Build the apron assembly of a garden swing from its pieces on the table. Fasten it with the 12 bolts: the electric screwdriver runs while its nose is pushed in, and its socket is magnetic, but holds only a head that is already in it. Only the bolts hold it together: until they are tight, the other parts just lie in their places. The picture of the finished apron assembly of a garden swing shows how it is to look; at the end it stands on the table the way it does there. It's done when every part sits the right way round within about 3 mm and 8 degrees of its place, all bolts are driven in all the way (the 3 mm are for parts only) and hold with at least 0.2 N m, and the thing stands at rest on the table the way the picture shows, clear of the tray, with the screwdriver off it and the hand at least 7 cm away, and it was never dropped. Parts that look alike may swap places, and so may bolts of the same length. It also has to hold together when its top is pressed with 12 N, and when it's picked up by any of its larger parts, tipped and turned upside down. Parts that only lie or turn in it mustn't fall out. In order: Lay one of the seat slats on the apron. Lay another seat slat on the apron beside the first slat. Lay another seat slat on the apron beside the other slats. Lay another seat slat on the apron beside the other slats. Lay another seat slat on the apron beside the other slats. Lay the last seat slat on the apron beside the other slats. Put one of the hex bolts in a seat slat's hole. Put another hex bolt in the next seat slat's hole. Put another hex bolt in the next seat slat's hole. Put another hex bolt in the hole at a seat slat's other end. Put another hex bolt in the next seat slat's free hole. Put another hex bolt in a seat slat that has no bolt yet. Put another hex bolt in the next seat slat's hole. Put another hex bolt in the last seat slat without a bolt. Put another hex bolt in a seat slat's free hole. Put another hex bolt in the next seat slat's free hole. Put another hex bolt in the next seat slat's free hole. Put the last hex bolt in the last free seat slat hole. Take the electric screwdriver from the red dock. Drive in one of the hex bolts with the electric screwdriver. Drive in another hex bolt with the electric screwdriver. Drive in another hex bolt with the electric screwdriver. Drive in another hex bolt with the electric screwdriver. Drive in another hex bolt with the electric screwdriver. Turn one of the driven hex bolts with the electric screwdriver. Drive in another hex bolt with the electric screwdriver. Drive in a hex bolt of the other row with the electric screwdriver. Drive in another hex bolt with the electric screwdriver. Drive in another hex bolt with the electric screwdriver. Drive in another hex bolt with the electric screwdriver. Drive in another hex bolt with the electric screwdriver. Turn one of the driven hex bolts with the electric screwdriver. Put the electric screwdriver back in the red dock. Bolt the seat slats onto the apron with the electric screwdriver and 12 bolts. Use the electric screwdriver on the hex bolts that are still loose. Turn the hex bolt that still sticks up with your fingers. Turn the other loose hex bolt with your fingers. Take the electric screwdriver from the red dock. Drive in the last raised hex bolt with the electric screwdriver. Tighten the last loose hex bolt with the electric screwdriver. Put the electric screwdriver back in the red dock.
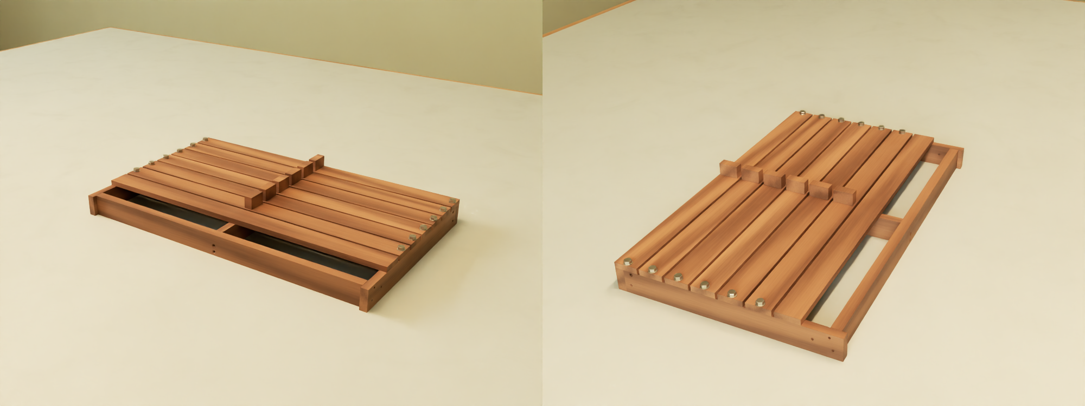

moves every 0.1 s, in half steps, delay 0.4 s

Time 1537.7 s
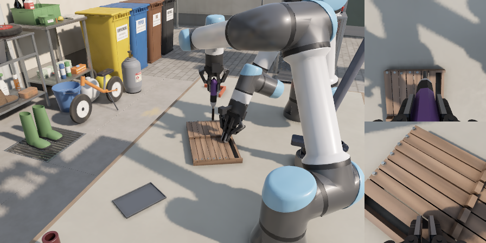C528 R541662519465590473438500578009 L532627565501600502600498508028

hold
hold
hold
hold
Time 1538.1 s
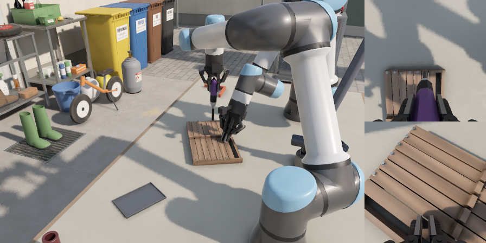C528 R541662519465590473438500578009 L532627565501600502600498508028

L500506500
L500510500
L500512500
L500512500
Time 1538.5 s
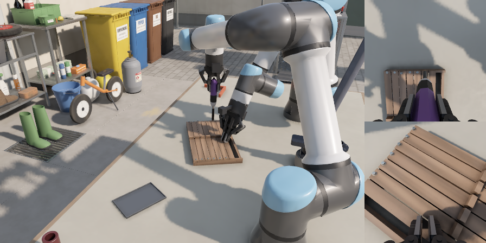C528 R541662519465590473438500578009 L532627565501600502600498508028

L500512500
L500512500
L500514500
hold
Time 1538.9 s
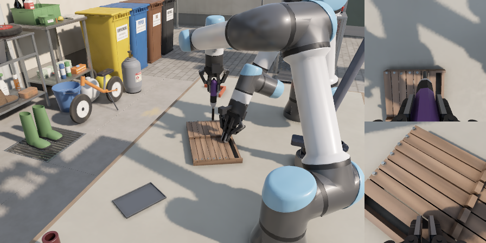C528 R541662519465590473438500578009 L532628565501600502600498508028

hold
L500516500
hold
hold
